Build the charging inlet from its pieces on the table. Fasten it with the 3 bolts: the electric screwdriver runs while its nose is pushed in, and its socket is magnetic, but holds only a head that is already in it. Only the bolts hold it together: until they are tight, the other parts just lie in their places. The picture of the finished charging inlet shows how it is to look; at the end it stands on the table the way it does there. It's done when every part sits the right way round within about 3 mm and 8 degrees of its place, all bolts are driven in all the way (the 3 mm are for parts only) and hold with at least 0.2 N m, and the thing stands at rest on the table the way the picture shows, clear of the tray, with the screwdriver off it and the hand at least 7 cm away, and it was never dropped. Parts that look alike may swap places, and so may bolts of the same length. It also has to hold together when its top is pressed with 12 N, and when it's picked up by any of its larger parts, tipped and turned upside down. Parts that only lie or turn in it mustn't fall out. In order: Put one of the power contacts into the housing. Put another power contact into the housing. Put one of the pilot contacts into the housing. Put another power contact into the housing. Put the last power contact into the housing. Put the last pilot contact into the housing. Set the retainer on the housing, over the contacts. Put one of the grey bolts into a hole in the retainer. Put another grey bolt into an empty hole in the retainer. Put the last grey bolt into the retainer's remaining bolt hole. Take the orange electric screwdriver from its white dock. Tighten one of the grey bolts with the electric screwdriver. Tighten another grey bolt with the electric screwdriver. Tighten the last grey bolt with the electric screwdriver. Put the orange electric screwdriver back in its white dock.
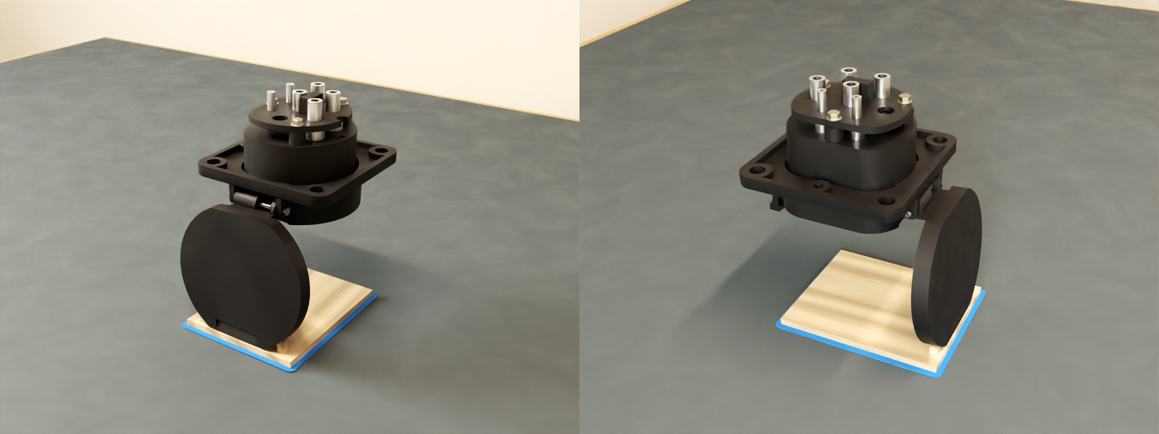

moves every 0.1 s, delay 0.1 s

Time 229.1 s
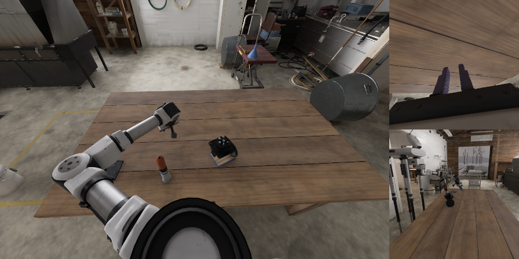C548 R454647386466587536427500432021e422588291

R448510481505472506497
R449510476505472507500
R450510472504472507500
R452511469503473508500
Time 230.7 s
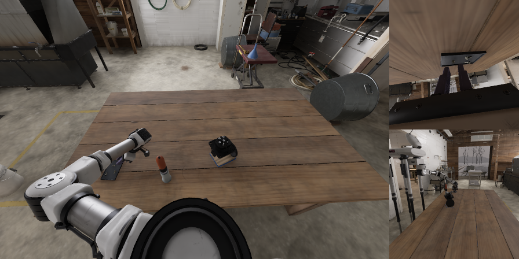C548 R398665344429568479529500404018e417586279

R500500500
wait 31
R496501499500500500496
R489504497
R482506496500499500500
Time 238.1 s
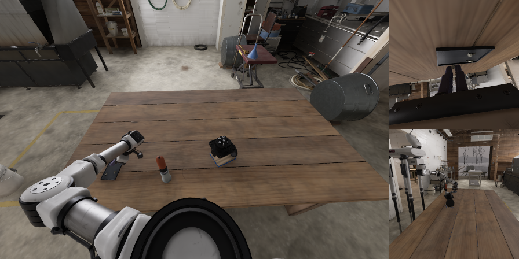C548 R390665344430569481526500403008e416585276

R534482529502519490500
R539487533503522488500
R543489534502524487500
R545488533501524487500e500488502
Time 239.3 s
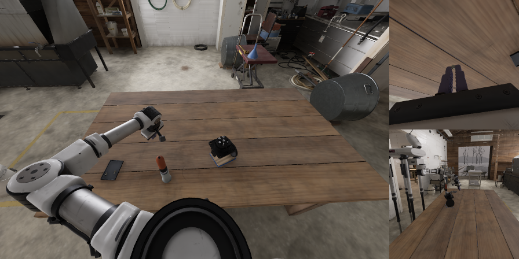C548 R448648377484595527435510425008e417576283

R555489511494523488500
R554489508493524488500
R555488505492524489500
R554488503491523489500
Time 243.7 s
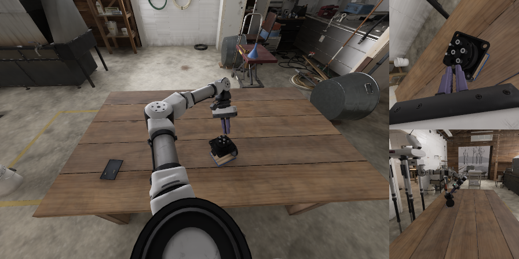C548 R543630365515577438416543533008e473575335

R500505500
R500505499
R500504499
R500505499
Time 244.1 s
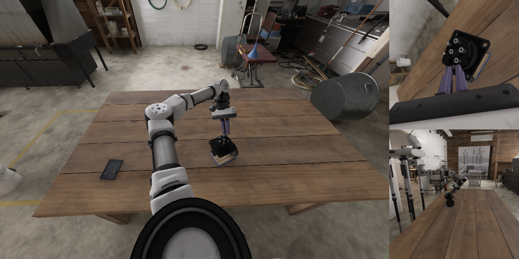C548 R543632365516577438417544533008e473576335

R499505500
R500501500500500500500
hold
hold
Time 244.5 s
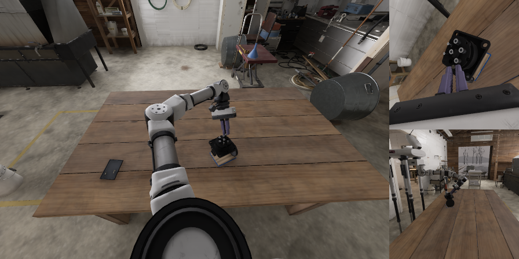C548 R543632365516576437417545533008e473576335

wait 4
R500501500501500501500
R501501500502500504500
R501501500503500508500
R501501500505500511500
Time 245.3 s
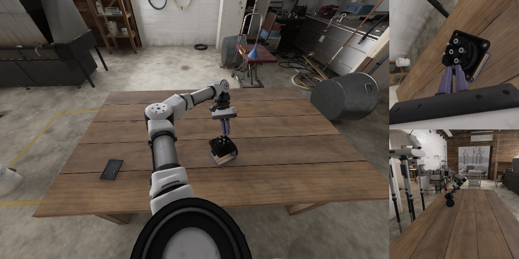C548 R543632365513578439415541534008e474575335

R501501500506500514500
R501502500506500515500
R501501501506500515500
R501501501506500513500
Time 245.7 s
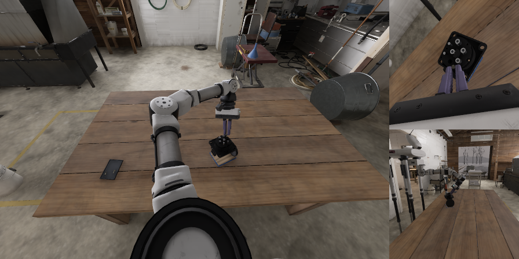C548 R543632365497583445409521536008e480569337

R501501500505500511500
R500501500504500509500
R500501500503500506500
hold
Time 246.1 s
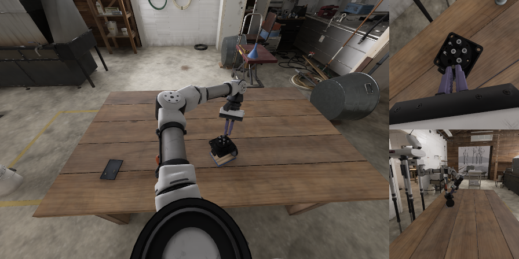C548 R543632365484585450407505537008e484565337

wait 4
R500502500
hold
hold
hold
R500503500
R500503499
R499502500
hold
R500503501
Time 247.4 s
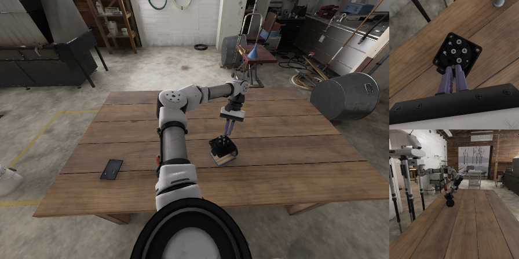C548 R543632365484585451407504537008e484565337

hold
R501502501
hold
R502502499
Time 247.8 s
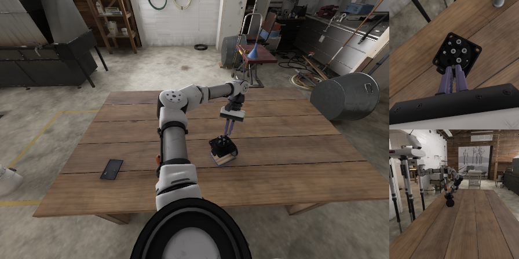C548 R543632365483585451407503537008e484565338

hold
R501503498
hold
R499502498
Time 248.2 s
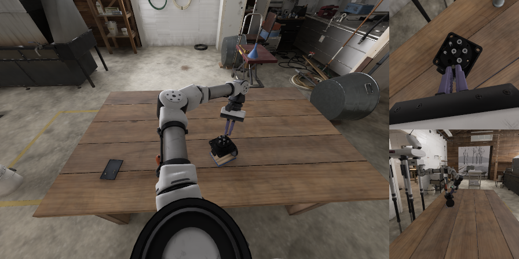C548 R543632365483586451407503537008e484565338

R498502499
hold
R498502500
R498503501
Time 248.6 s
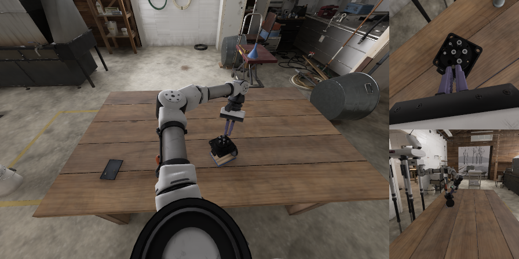C548 R543632364484586451407504537008e483565337

R498503502
R499502503
R500501500
R500501499
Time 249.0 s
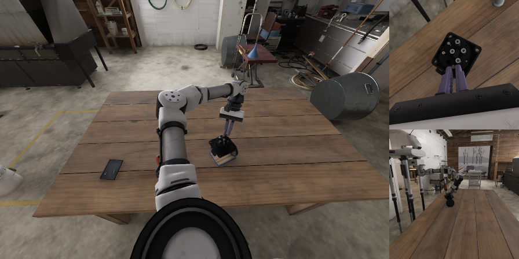C548 R543632365484585451407504537008e483566337

hold
R500502500
R500503500
R500503500
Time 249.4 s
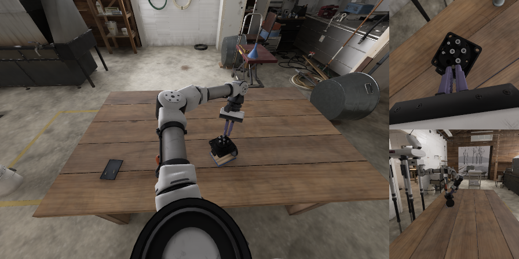C548 R543633364484586451407504537008e483566337

R500502500
R500502500
R500503500
hold
R500504500
hold
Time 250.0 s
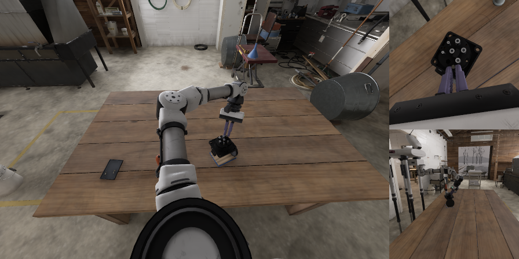C548 R543634365484585451407504537008e483566338

hold
R500503500
hold
R500502500
R500500500500500500500
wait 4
R500500500500500500514
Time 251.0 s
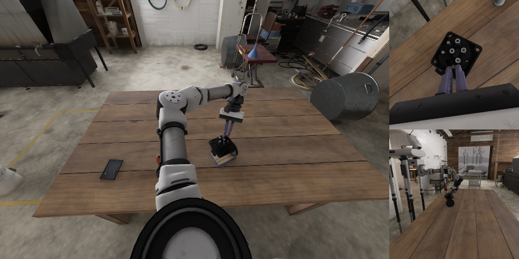C548 R543634365483585451407504537008e483566337

R500500500500500500503
hold
hold
hold
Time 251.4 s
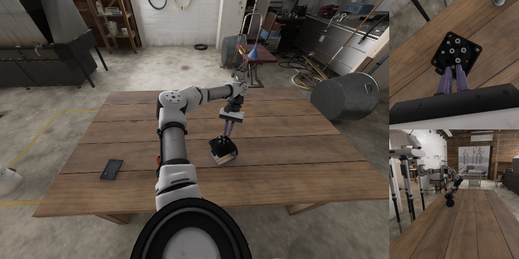C548 R543634365483585451407504537022e483566337

hold
hold
hold
hold
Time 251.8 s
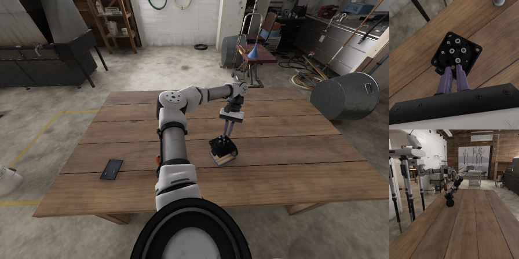C548 R543634365483585451407504537011e483566337

hold
hold
hold
hold
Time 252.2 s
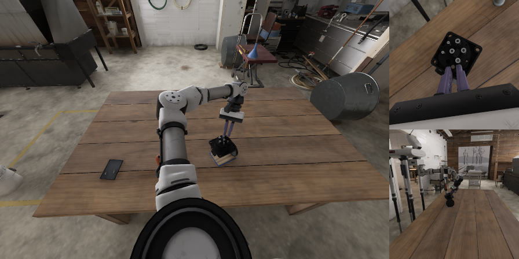C548 R543634365483585451407504537011e483566337

hold
hold
hold
hold
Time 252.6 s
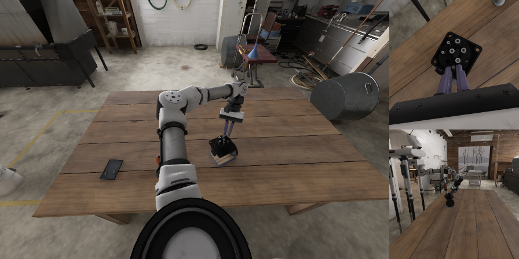C548 R543634365483585451407504537011e483566337

hold
hold
hold
hold
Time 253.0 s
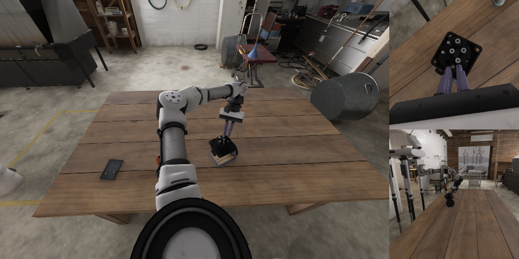C548 R543634365483585451407504537011e483566337

hold
hold
hold
hold
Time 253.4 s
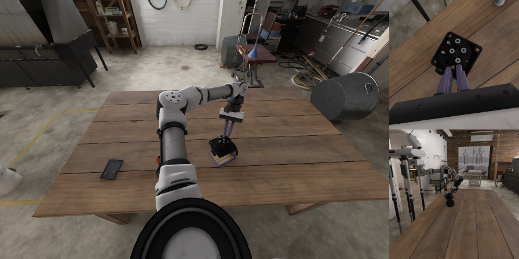C548 R543634365483585451407504537011e483566337

hold
hold
hold
hold
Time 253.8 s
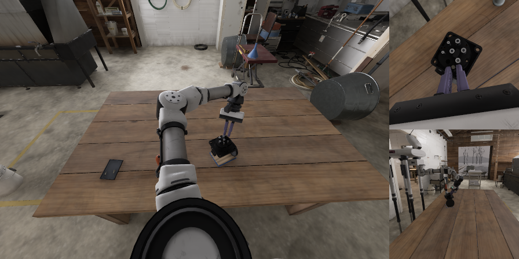C548 R543634365483585451407504537011e483566337

hold
hold
hold
hold
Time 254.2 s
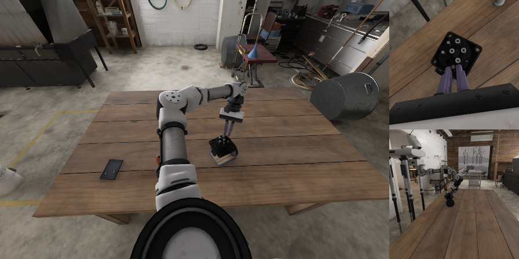C548 R543634365483585451407504537011e483566337

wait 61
R501494502
R502485505e506489500
R502476508500499500500e507478499
R499471510501497500504
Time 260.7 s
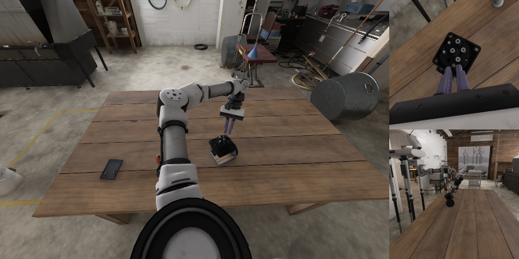C548 R543628366484585450407504537011e485562337

R488479508505490499500
R474497500508481499500
R465507497510475499500
R463509496510473499500
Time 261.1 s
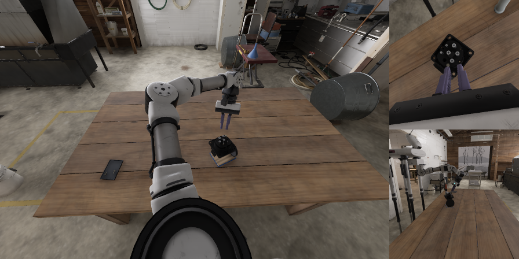C548 R535625367496590457401502514015e471556333

R463509497511473499500e448486473
R461510496511473501500
R459511497510473502500
R459510498510474503500
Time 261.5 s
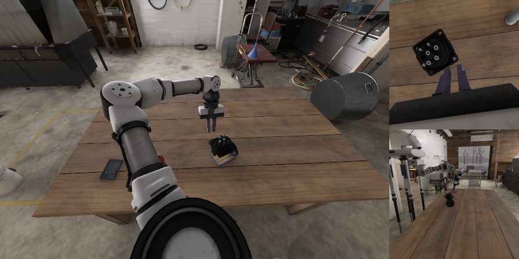C548 R518628366509596472403502476015e451550321

R459511499510474504500
R460511498510474505500
R459510497509473506500e474491471
R459509497508473507500e475498473
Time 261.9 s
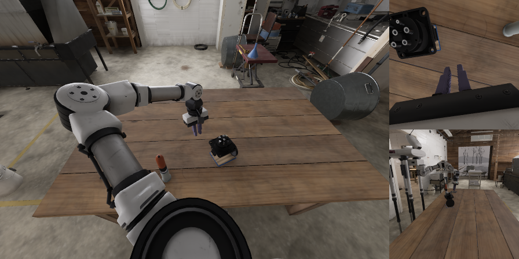C548 R501633365509599490419501441015e439544308

R459510497508474507500e476503474
R459510496507474508504e480503476
R457510496506473509500
R456509496505473510500e487503482
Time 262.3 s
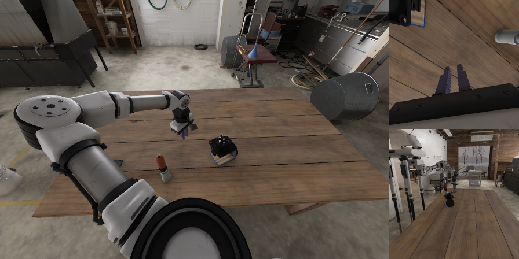C548 R484637364500600502447501415015e431544298

R456509495504474510500e487506485
R457511493503474510500
R457511493503474511500
R457511492502473512500e498499496
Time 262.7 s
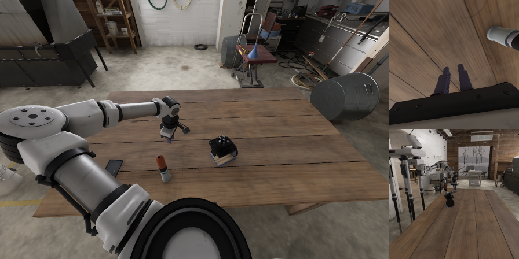C548 R466642361484599504482501402019e427546293

R457510493500473511500e494511496
R457510492499473511503
R457509492498474511500e498509501
R457508492497474511500
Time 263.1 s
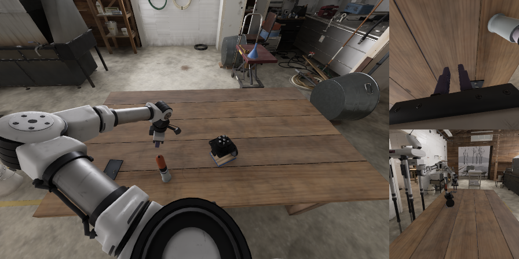C548 R448646358469595494521500402019e425549292

R458509491496473510500
R460509491496473510496
R462510491495474510500
R461510490493474509500
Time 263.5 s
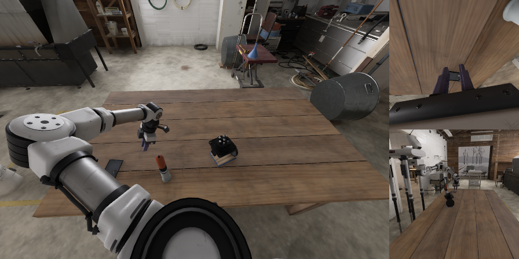C548 R431650354462589474556500417022e426553295

R460509490492474509506
R461509489492474508500
R461509489492474507500
R461509490491474506500
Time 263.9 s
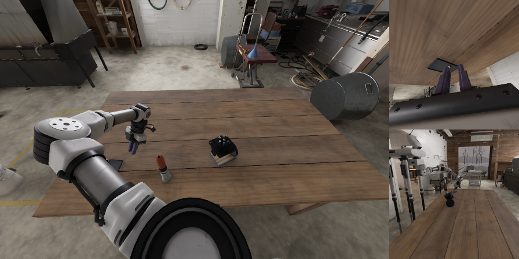C548 R414653349467580450583499444018e427561300

R462508491490474505500
R464508492490474504500
R468510492491476504500
R473514490493481503500
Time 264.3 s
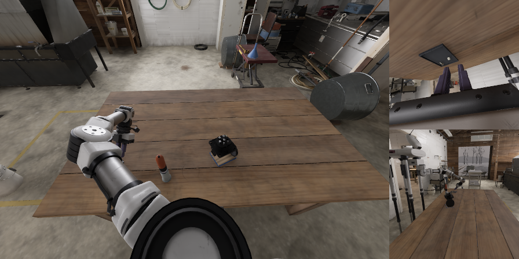C548 R399657346486570431598499479018e433577309

R483517490496488502500
R492517491
R497512495
hold
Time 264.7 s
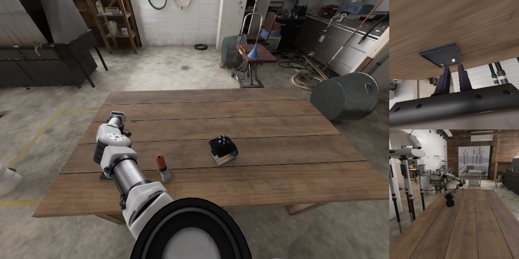C548 R395663342492568427599500490018e438588312

R500501500
hold
R500500500
hold
hold
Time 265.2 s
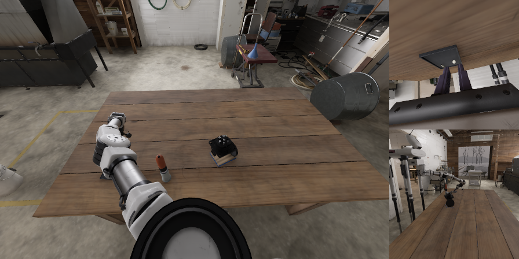C548 R395664342492568427599500489018e437587311

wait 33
R499501497499500499496
R498503490499500497500
R498506483499500495500
R498507479499500494506
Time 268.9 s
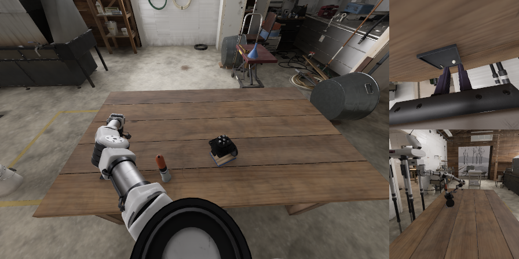C548 R394665338494567426599496489014e435587309

R498508481499500494500
R498508487500500496500
R499509493500500498500
R500508497
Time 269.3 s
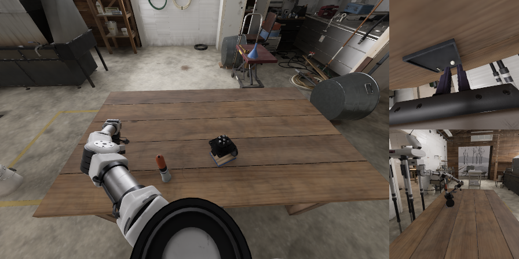C548 R394668332498567426599490489014e431588305

R501507499
hold
hold
hold
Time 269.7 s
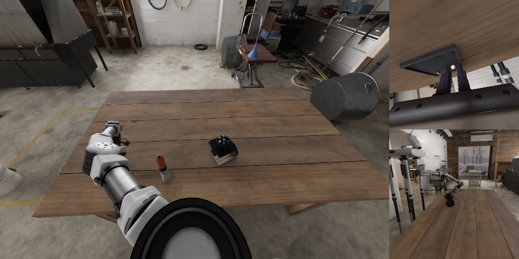C548 R394670332498567426599490489014e432589305

hold
R500500500500500499486
hold
R500501500500500500500
hold
R500500500
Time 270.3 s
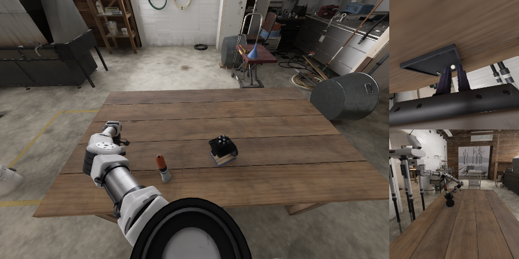C548 R394670332499567426599490489008e432589305

hold
hold
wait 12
R500496500
R500486500
